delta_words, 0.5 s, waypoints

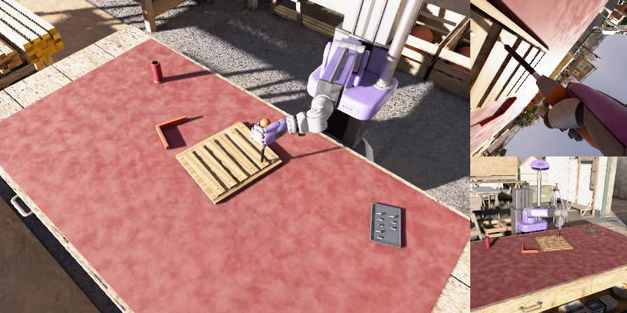R 47 927 886, -82 11 56, -53 23 -82, 0, tips 36 65 102, 19 31 74, 6 29 74, -8 26 69, -20 27 70. Base. Camera 1092, 0 77 63, 100 0 0

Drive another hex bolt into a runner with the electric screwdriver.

R right 1 down 1 near 2 tipaway 0t498505497i502499488m500500498r501503483l502500483 B500500500
